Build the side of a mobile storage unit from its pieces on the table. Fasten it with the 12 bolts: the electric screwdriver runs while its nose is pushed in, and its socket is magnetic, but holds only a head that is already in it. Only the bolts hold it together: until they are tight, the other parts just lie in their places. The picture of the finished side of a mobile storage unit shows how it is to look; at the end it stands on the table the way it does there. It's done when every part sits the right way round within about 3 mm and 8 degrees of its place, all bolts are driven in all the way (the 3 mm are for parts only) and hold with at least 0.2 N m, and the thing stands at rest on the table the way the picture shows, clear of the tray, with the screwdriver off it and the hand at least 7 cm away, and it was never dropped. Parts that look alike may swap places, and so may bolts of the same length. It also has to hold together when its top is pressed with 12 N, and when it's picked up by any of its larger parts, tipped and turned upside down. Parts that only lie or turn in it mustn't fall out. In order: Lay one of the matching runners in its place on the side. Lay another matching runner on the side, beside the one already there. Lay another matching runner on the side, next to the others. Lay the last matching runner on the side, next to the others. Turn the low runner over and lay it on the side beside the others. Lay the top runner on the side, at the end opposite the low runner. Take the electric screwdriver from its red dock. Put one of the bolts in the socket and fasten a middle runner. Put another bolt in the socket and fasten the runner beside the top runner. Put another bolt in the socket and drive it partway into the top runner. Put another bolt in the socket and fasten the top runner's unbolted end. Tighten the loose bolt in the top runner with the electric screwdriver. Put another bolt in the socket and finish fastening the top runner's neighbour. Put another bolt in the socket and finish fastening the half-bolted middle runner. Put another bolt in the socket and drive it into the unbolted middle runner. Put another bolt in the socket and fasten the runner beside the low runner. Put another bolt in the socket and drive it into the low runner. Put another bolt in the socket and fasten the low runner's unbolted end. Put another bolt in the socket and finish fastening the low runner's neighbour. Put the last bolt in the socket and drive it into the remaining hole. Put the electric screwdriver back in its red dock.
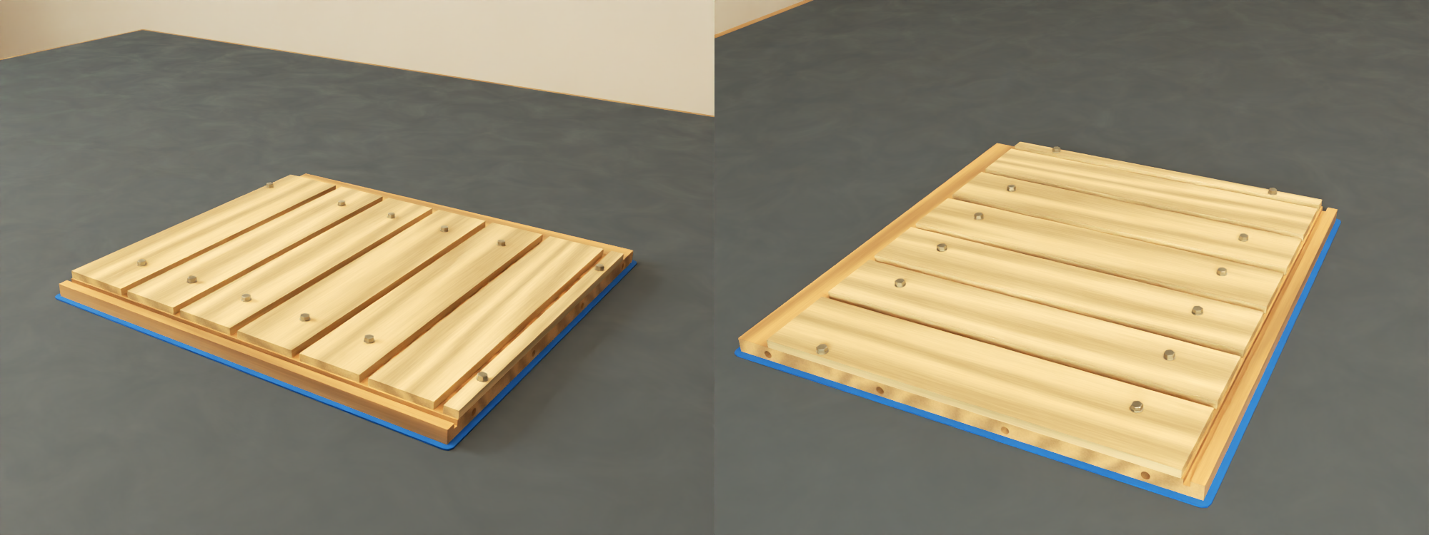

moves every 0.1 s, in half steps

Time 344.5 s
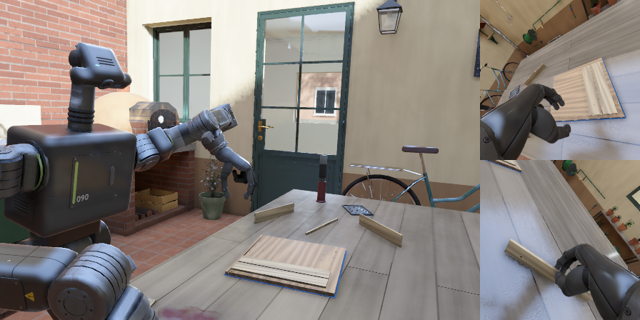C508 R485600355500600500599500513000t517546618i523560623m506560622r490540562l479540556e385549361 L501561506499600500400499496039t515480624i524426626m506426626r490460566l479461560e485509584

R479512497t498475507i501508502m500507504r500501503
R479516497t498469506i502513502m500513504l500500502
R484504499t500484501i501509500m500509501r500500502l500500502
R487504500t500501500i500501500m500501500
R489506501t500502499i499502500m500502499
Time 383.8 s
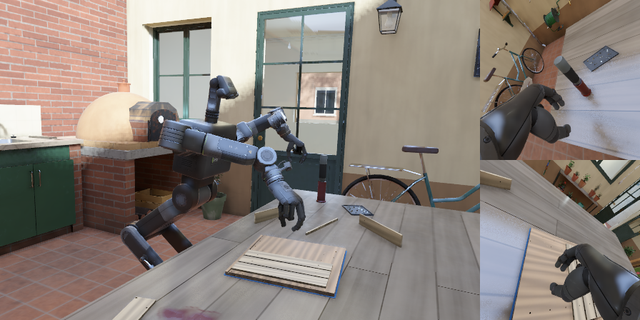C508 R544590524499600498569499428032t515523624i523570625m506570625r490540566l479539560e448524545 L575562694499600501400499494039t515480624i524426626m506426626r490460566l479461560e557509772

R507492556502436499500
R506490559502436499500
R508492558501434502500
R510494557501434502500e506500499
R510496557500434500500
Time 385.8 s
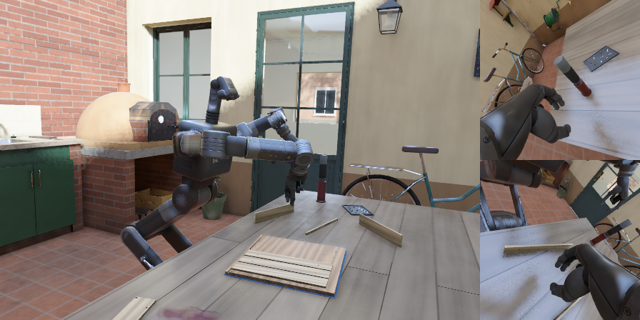C508 R553585586501600499492501600032t515523624i523570625m506570625r490540566l479539560e483531554 L575562695499600501400499494039t515480624i524426626m506426626r490460566l479461560e557510772

R509494556501434502500e574498546
R506494557499434503500
R504494558498434501500
R506494557500436500500
R504494540500454500500e542496542
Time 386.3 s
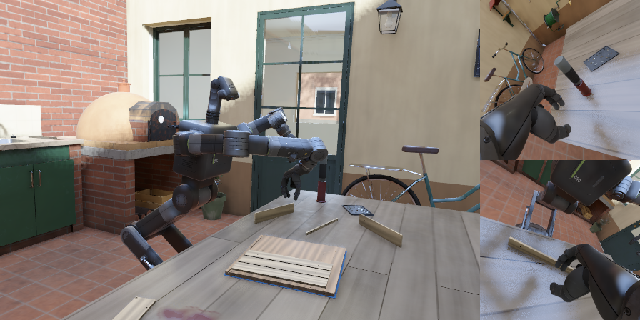C508 R556584601500600499437500578032t515523624i523570625m506570625r490540566l479539560e501531566 L575562695499600500400499494039t515480624i524426626m506426626r490460566l479461560e557510772

R501496520
hold
hold
R497498499500500500500
hold
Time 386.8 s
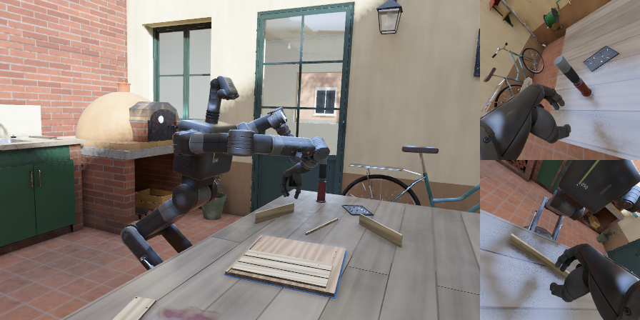C508 R556584603500600499430500572032t515523624i523570625m506570625r490540566l479539560e503530569 L575562695499600500400499494039t515480624i524426626m506426626r490460566l479461560e557509772

hold
hold
hold
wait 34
R494500501
R472512507
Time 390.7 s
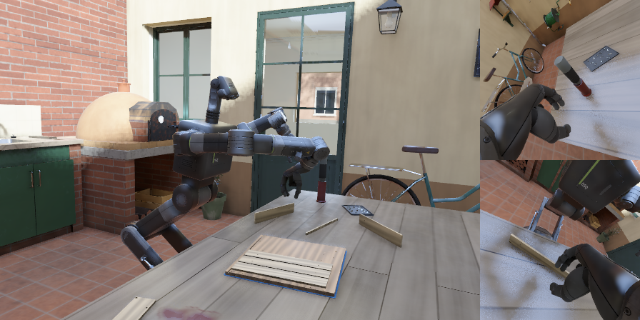C508 R556584603500600499430500572032t515523624i523570625m506570625r490540566l479539560e503530569 L575562695499600500400499494039t515480624i524426626m506426626r490460566l479461560e557509772

R450526516
R439534521e464512466
R439536521t500503500i500499500m500498500
R451538517t500504499m500499500
R466540512t501515497i500494499m500494498r500500498l500501498
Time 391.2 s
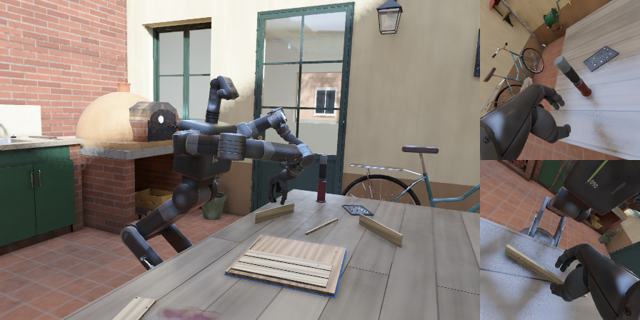C508 R544592608500600499430501572030t515525624i523569625m506569625r490540566l479539560e495533561 L575562695499600500400499494039t515480624i524426626m506426626r490460566l479461560e557509772

R484540503t502526492i499487497m500488496r500500497l501500497
R495536498t504536483i498481494m499482492r500500497l501500497e503514501
R504522494t504530484i498483494m499483493r500500497l501500497
R510510488500498500500t502517491i499490496m499490496
R513512485t501504499i499496499m500496499r500500501l500500501
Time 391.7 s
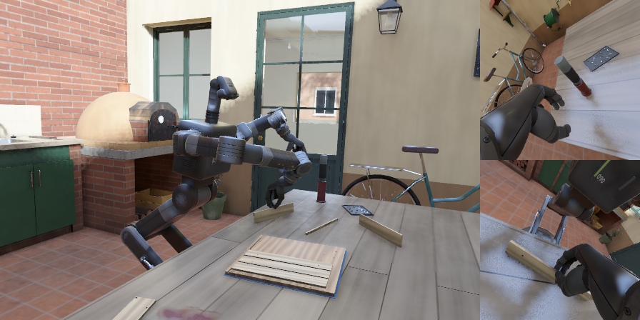C508 R542599608500600500430500571000t517547618i523560623m506560622r490540562l479539556e495536561 L574561695499600500400500494039t515480624i524426626m506426626r490460566l479461560e557509772

R514516482t500497501i499500500m501500500
R511520486t500497501i500501500m501501500
R510520488t500501500i500498500m500498500
R507512492t500502500i500499500m500499500
R502512495t500501500i500500499m499500500
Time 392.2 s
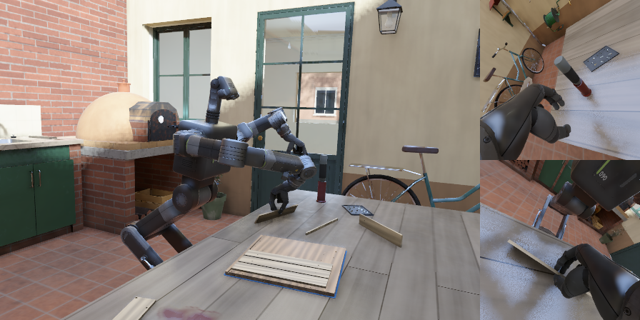C508 R545602605499600500430500571006t517541620i523561624m506562623r490540564l479539557e497538562 L575562695499600500400499494039t515480624i524426626m506426626r490460566l479461560e557510772

R501512497t499493500i500508500m500507500
R501512497t499480502i501518501m500516501r500500501l500500501
R503506496t499468502i501527501m500525501r500500502l500500502
R504498498t499475503i501518501m500517502
R502496499t500487501i500507501m500508501
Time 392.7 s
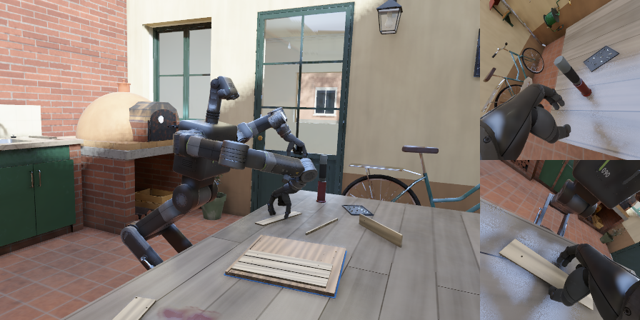C508 R546605604499600499430500571059t515512624i524587625m506585624r490540565l479539559e497540563 L575562695499600500400499494039t515480624i524426626m506426626r490460566l479461560e557510772

Ri500499501m500500501
hold
hold
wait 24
Rt500504500i500497500m500497500
R495500503t500505500i500495500m500495500
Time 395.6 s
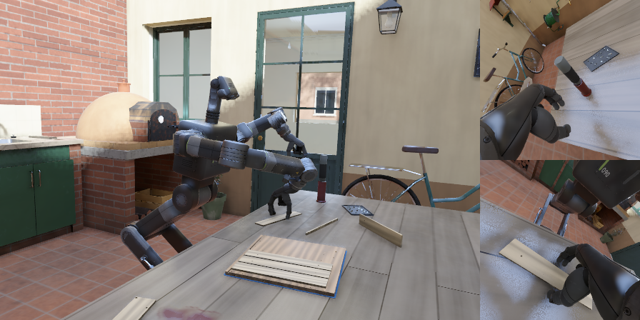C508 R546605604500600499430500571059t515510624i524584625m506584625r490540566l479539559e497540563 L575562695499600500400499494039t515480624i524426626m506426626r490460566l479461560e557509772

R492500506
R493502503t500509500i500496500m500496500r500500499
R496500500502500499500t501518498i499492499m500492499r500500497l500500498
R497500499t500499500i500499500m501500500r500500501l500500501
Ri500502500m500502500l500500501
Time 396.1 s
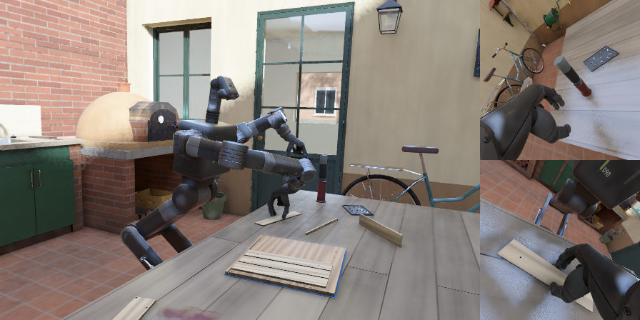C508 R545605605500600500430500571042t516521624i523577625m507577625r490540565l479539559e497540562 L575562695499600500400499494039t515480624i524426626m506426626r490460566l479461560e557510772

Rr500500502
hold
hold
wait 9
R497502499
R496506500
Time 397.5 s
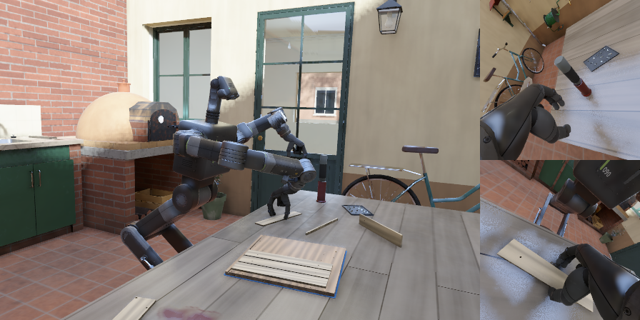C508 R545606605500600500430500571051t515514624i524580625m506580625r490540566l479539560e497540562 L575562695499600500400499494039t515480624i524426626m506426626r490460566l479461560e557509772

R496508500
R496508502
R497498499
hold
hold
R498498501
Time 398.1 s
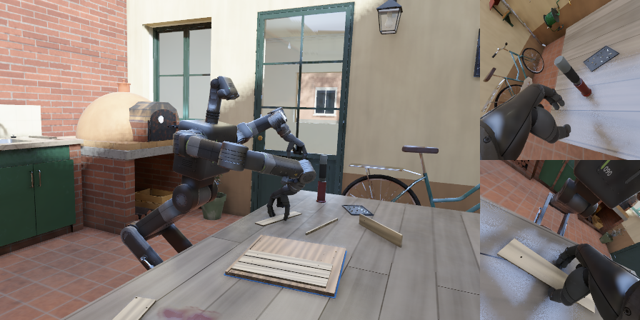C508 R545606605500600500430500571052t515513624i524580625m506580625r490540566l479539560e497541562 L575562695499600500400499494039t515480624i524426626m506426626r490460566l479461560e557510772

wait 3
Rt500505500i500496500m500496500
Rt500506500i500495500
Ri500495500m500496500
Rt500504500i500495500m500496500
Rt500498500i500495500m500496500
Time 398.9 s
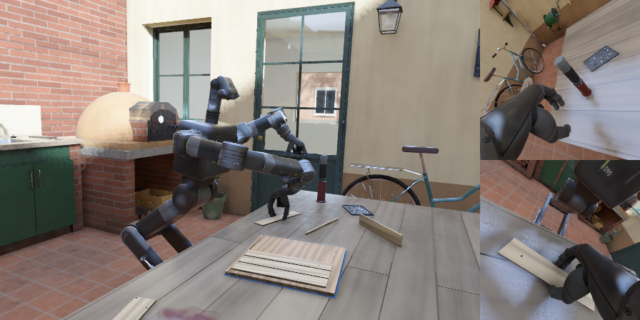C508 R545606605500600500430500571041t515519624i524575625m506575625r490540566l479539560e497541562 L575562695499600500400499494039t515480624i524426626m506426626r490460566l479461560e557509772

Ri500495500m500496500
R500496500i500501500m500496500
Ri500502500m500496500
Rm500496500
Rm500496500
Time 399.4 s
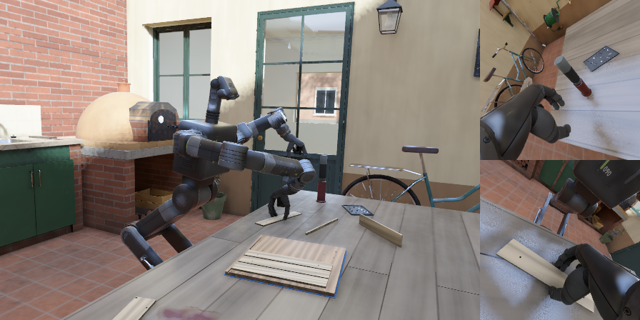C508 R545606605500600500430500571041t515516624i524574625m506569625r490540566l479539560e497541562 L575562695499600500400499494039t515480624i524426626m506426626r490460566l479461560e557510772

Rt500504500i500498500m500499500
Rt500509499i500496499m500498499r500500498l500500498
Rr500500497
R497498499i500496499m500496499r500500497l500500497
Rt500506499m500497499r500501498
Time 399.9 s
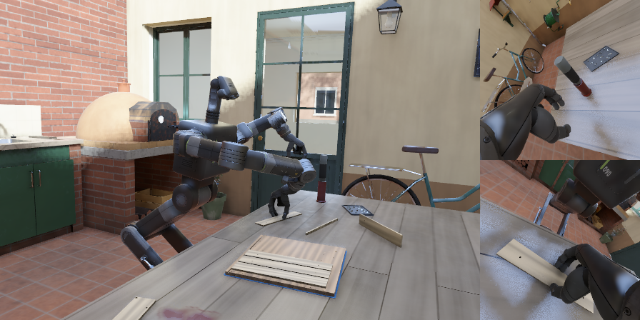C508 R545606605500600500430500571030t515523623i524569624m506567625r490540563l479539557e497541562 L575562695499600500400499494039t515480624i524426626m506426626r490460566l479461560e557509772

Rt500505499i500498500r500501498l500501498
Rt500506499i500498500m500497499r500501498
Rt501507499m500496499r500501498l500501498
Rt501508499i499498500r500501498
Rt501509499i499498500m500495499r500500498l500500498
Rt501510498r500500498
Rt501511497i500498499m500494498r500501498l500501498
Rt501512497i500497499m500493498r500501498
Rt501513497r500501498
Rl500500499
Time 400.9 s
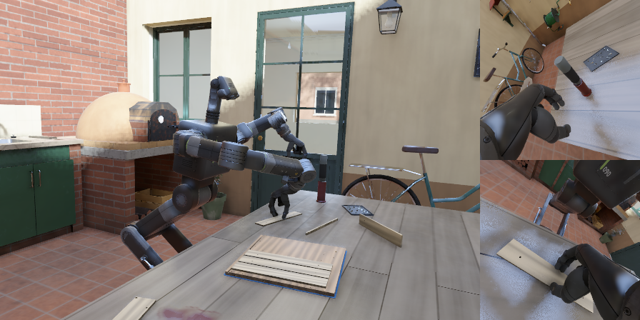C508 R545606605500600500430500571028t515524624i523565624m506567625r490543557l479541552e497541562 L575562695499600500400499494039t515480624i524426626m506426626r490460566l479461560e557510772

hold
Rr500500499
hold
Rl500501499
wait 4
R497494499
R498478501
R498458501t501513497
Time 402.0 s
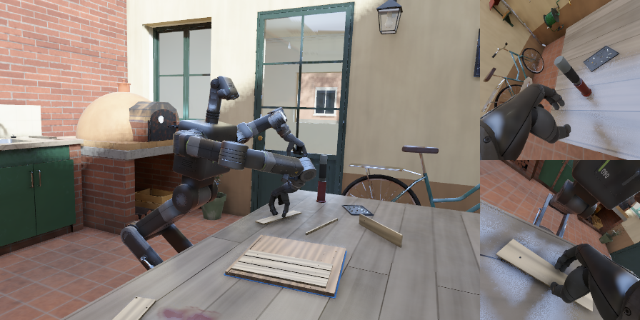C508 R545603605500600500430500571028t515524624i523566624m507568625r490543556l478542551e497540562 L575562695499600500400499494039t515480624i524426626m506426626r490460566l479461560e557510772

R498450501
R496452497
R497460490500502500500
R499466476500510500500e487480491
R498474450500530500500
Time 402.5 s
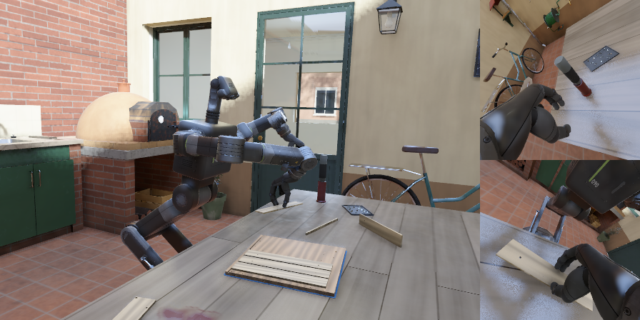C508 R545593602500600500434500575028t515524624i523566624m507568625r490543556l478542551e495535561 L575562695499600500400499494039t515480624i524426626m506426626r490460566l479461560e557509772

R495480427500550500500
R497490408500560500500
R501496402500562500500e440498467
R503500401500562500500
R504498403499562498500
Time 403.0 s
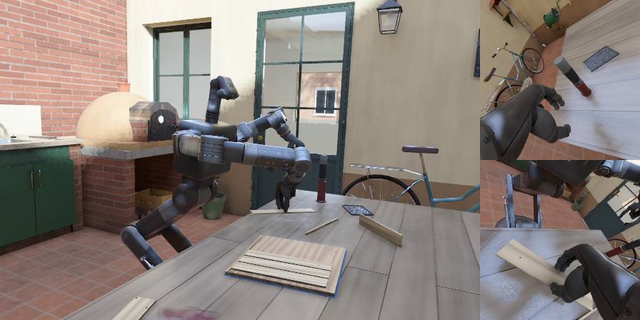C508 R545591578500600500482500598028t515524624i523566624m507568625r490543556l478542551e480534552 L575562695499600500400499494039t515480624i524426626m506426626r490460566l479461560e557509772

R501498402499560498500
R501494402497560499500e456496483
R502492403498562501500
R503492419500554500500
R500496453499530498500
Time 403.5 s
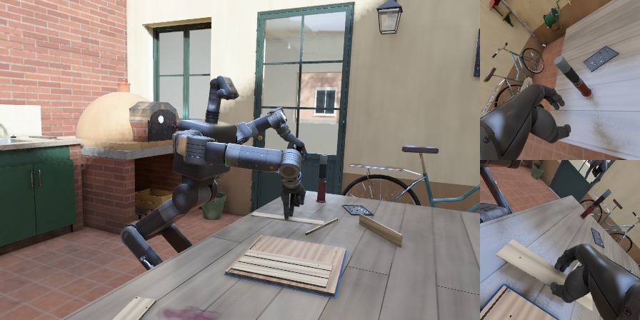C508 R546590554500600500533500594027t515524624i523566624m507568625r490543556l478542551e469535548 L575562694499600500400499494039t515480624i524426626m506426626r490460566l479461560e557509772

R499496485499510498500
hold
hold
hold
B502495500
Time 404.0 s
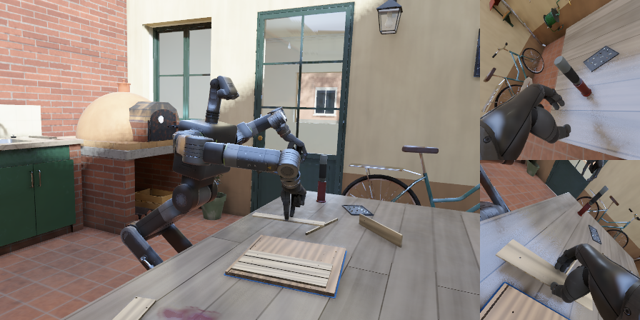C508 R546590553500600500534500594027t515525624i523566624m507568625r490543556l478542551e468535547 L575562694499600500400499494039t515480624i524426626m506426626r490460566l479461560e557509772

B508485499
B514472498
B520461497
B524452497
B526449497
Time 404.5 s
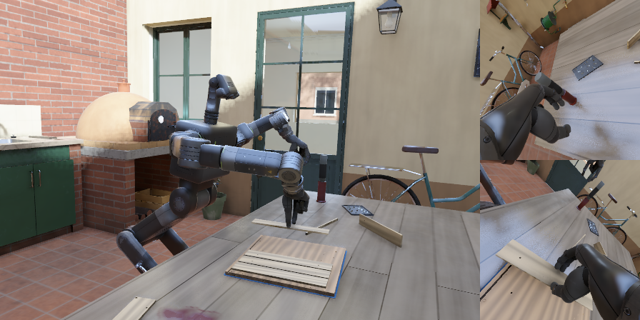C508 R545590530500600500535500594027t515525624i523566624m507568625r490543556l478542551e466535529 L575562671499600501400499495039t515480624i524426626m506426626r490460566l479461560e558509752

B526449497
B524453496
B520461497
R498496505 B514472498
B508485499
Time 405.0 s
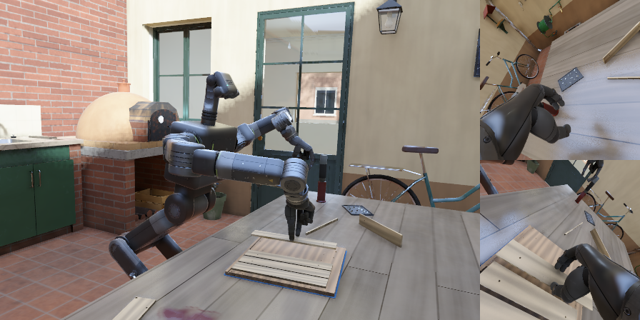C508 R544591505500600500536500593027t515525624i523566624m507568625r490543556l478542551e465535503 L575561646499600501400499496039t515480624i524426626m506426626r490460566l479461560e559510726

hold
hold
hold
hold
hold
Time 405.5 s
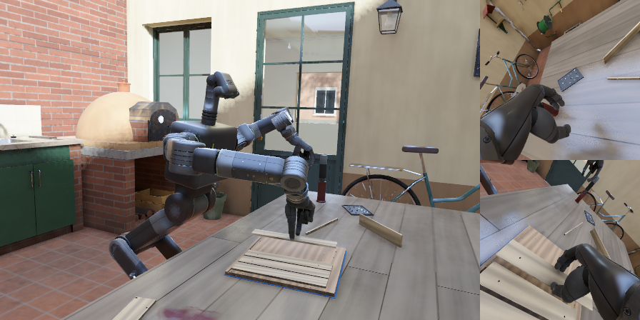C508 R544590506500600499536500593027t515525624i523566624m507568625r490543556l478542551e465535501 L575562647499600500400499496039t515480624i524426626m506426626r490460566l479461560e559509724

hold
hold
hold
hold
hold
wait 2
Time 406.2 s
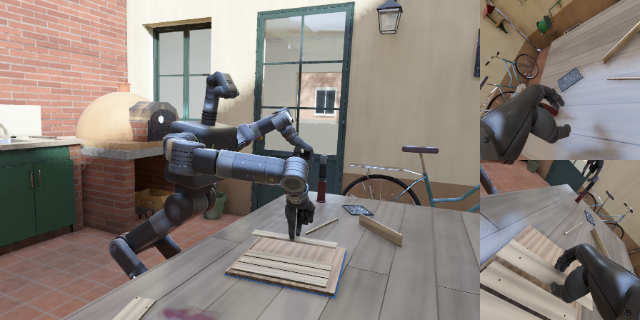C508 R544590506500600500536500593027t515525624i523566624m507568626r490543556l478542551e465535501 L575562647499600500400499496039t515480624i524426626m506426626r490460566l479461560e559509724

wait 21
R497508504
R495520507502502499500
R495532507
R498534505503504496500
R499534507
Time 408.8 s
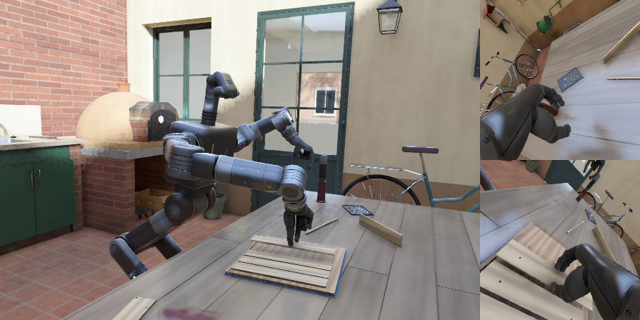C508 R543595507501600501537499593027t515525624i523566624m507568626r490543556l478542551e464538501 L575562647499600500400499496039t515480624i524426626m506426626r490460566l479461560e559509724

R499532507501502497500
R499522507
hold
hold
hold
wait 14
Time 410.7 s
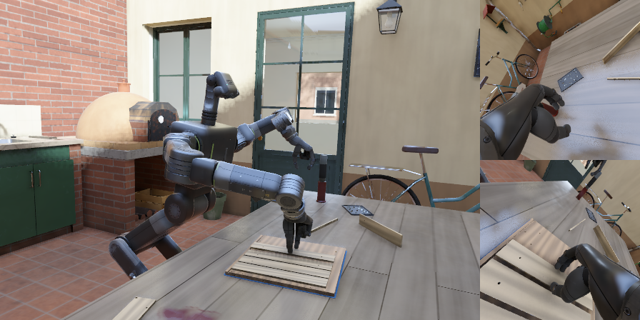C508 R543601508502600501538498592027t515525624i523566624m507568626r490543556l478542551e463540501 L575562647499600500400499496039t515480624i524426626m506426626r490460566l479461560e559509724

R498498501502502499500
hold
R496500500500502500500
R498500501
R498502501
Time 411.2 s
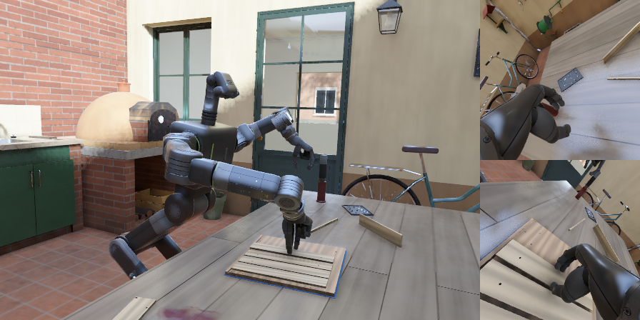C508 R543602508502600502539497592027t515525624i523566624m507568626r490543556l478542551e463541501 L575562647499600500400499496039t515480624i524426626m506426626r490460566l479461560e559509724

R498500501
R497500499
R499500498
R500500500
R502500504
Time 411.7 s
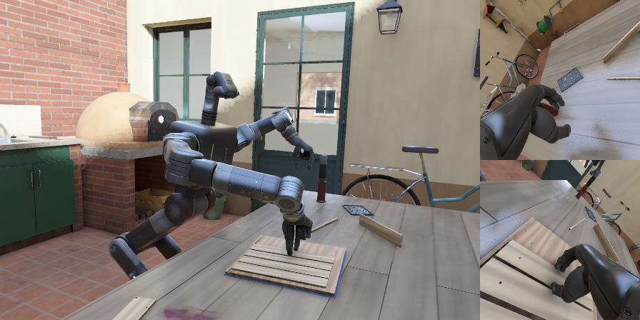C508 R543603507502600502539497592027t514525624i523566624m507568626r490543556l478542551e463541501 L575562647499600500400499496039t515480624i524426626m506426626r490460566l479461560e559509724

R500500504
R498500505
R497502504m499492497
hold
R496502502
R498502501
hold
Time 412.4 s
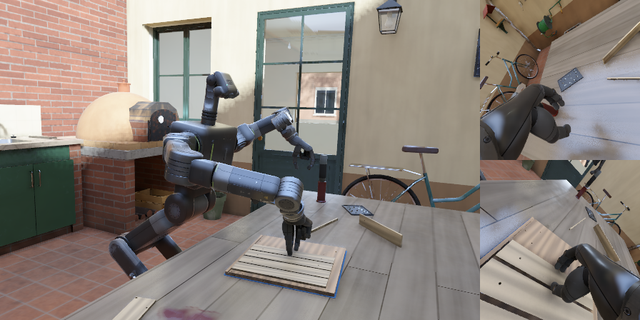C508 R543603508502600502539497592027t514525623i523566624m506568625r490543556l478542551e463541501 L575562647499600500400499496039t515480624i524426626m506426626r490460566l479461560e559509724

hold
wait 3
Re494600512
hold
Rt501510498i500495500m500495499
Rt499491504i501504502m501506503r500499504l501498504
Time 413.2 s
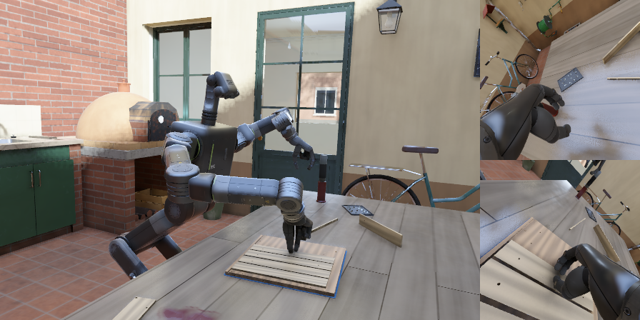C508 R543603508502600502539497592009t516537620i523563624m506560623r490543556l478542551e462553502 L575562647499600500400499496039t515480624i524426626m506426626r490460566l478461560e559509724

Rt499488504r500498510l501497509
Rr500498509
Rt500490502m500504500
Rt500492502m500503500
Rt500491502
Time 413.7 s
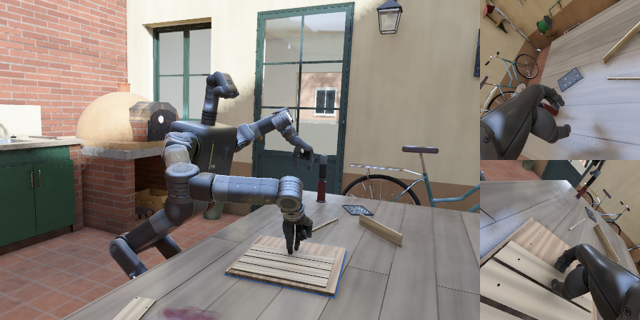C508 R543603508502600502539497592022t515531624i524567625m507567625r490540566l479539559e462554502 L575562647499600500400499496039t515480624i524426626m506426626r490460566l479461560e559509724

Rt499491502m499500500
Rt499490502m500499500
hold
hold
hold
Rt500492501
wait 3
Rt499492500
hold
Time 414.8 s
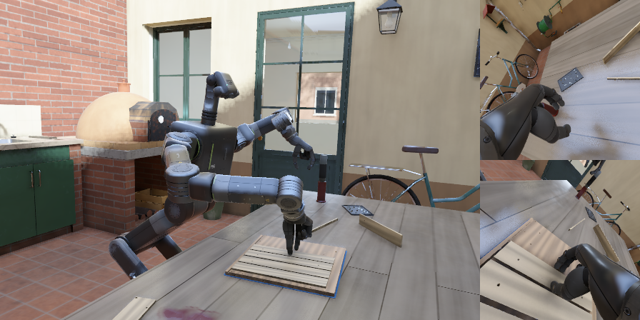C508 R543602508502600502539498592026t515526624i524567625m507567625r490540566l479539559e462554502 L575562647499600500400499496039t515480624i524426626m506426626r490460566l479461560e559509724

hold
Rt499489501i500504500m500504500
Rt500486501i500507500m500507500
Rt500486501
Rt500486500
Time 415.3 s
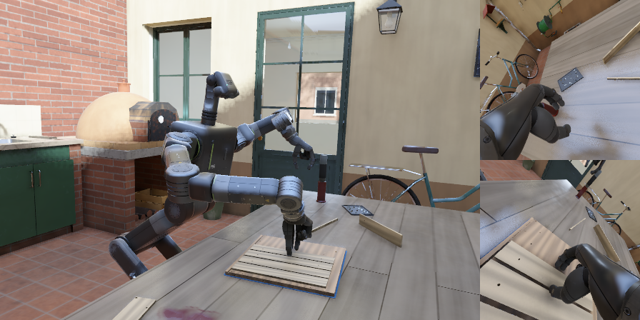C508 R543603508502600502539498592039t515519624i524573626m507573625r490540566l479539559e462554502 L575562647499600500400499496039t515480624i524426626m506426626r490460566l479461560e559509724

Rt500493500
hold
hold
Rt500495501
hold
hold
Rt500495501
hold
Rt500496501
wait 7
Rt500496500
hold
hold
hold
hold
hold
hold
Rt499497500
hold
hold
hold
hold
hold
Rt500497500
hold
hold
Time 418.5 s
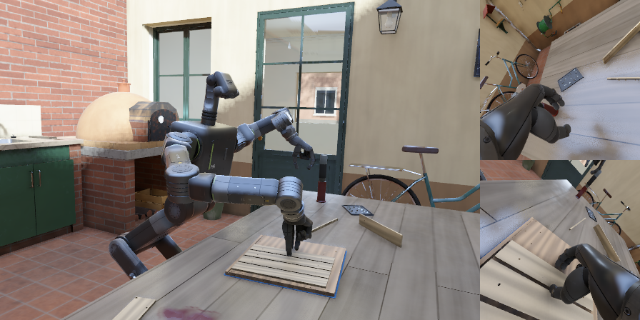C508 R543603508502600502539498592039t515520624i524574626m507574625r490540566l479539559e462554502 L575562647499600500400499496039t515480624i524426626m506426626r490460566l479461560e559509724

Rt500497501
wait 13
Rt501496501
R497496499
R497478499
R499460498
R496450497t500499500
R490452494500504500500t499506499i500496500m500497500
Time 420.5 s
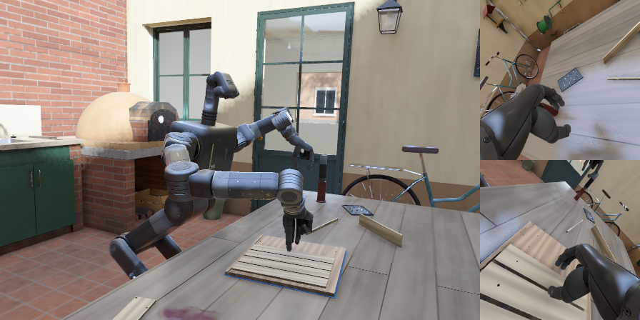C508 R543597508502600502539498592043t516516625i524574626m507574625r490540566l479539559e462552502 L575562646499600500400499496039t515480624i524426626m506426626r490460566l479461560e559509724

R481458483500520500500t500509499i500497500m500498500
R469468473500536500500t501518496i499493498m500493498r500500498l500500498
R454478456501550502500t502526492i499488497m499488496r500500497
R443486443501558502500t499497500i500501500m500500501r500500501l500500501
R439490438500562500500m500504502r500500502
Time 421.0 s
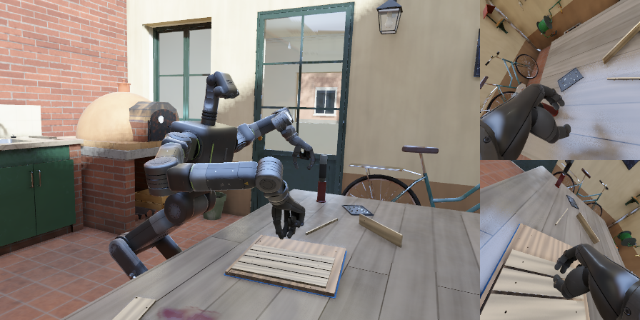C508 R534590498502600501568498573010t516539620i523564624m506564623r490540564l479539558e446548499 L575561646499600500400499496039t515480624i524426626m506426626r490460566l479461560e559509724

R441488438500564500500
R443488439501562502500i500502501
R443488439501562502500
R444490440500560500500
R442492439500562500500
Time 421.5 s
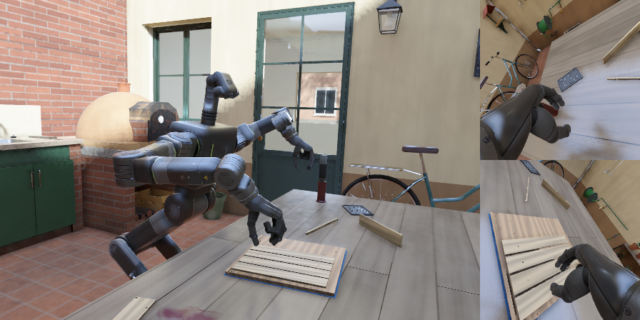C508 R519587482501600501597499525032t515523624i523571626m506570625r490540566l479539560e424543501 L575562646499600500400499496039t515480624i524426626m506426626r490460566l479461560e559509724

R442492439500562500500
R440492440499562503500
R442490444499560503500
R443488443501562502500
R443486443501562502500
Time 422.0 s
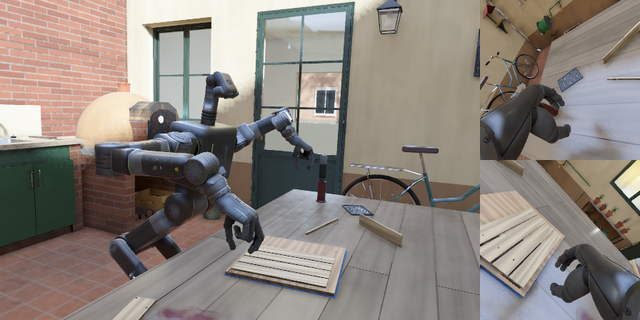C508 R505586467500600500597500475032t514523624i523570626m506570625r490540566l479539560e411537506 L575561646499600500400499496039t515480624i524426626m506426626r490460566l479461560e559509724

R447486446498556501500
R467490469498534501500
R488494490
hold
hold
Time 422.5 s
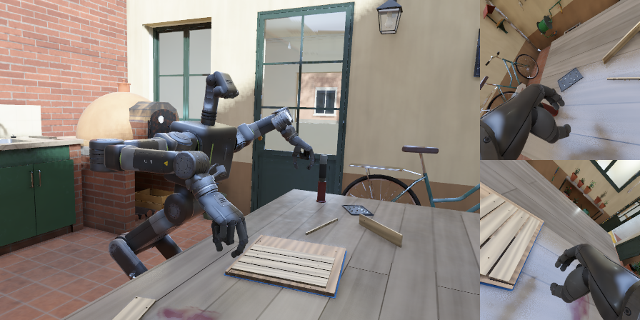C508 R496584458500600500584500445032t514523624i523570626m506570625r490540566l479539560e407536508 L575561646499600501400499496039t515480624i524426626m506426626r490460566l479461560e559509724

hold
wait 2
B500501504
B501503513
B502505524
B503507536
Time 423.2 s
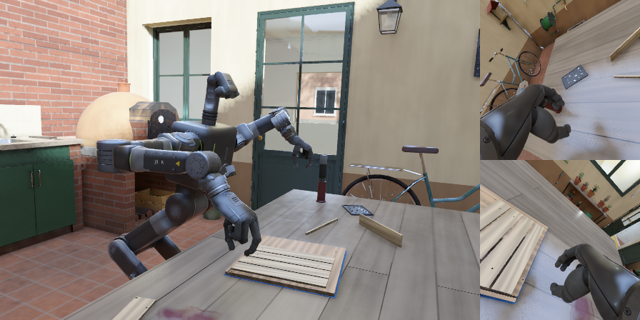C508 R507584461500600500587500450032t514523624i523570626m506570625r490540566l479539560e413536507 L575561653500600501400500491039t515480624i524426626m506426626r490460566l479461560e556509729

B503509546
B503511556
B504513563
B505515569
B505515573
